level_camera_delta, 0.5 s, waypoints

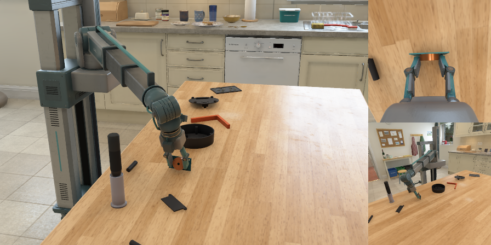R -31 635 1294, 13 94 32, 93 0 -37, 43. Base. Camera 674, -1 36 93, 100 2 0

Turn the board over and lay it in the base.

R499507498523500491490
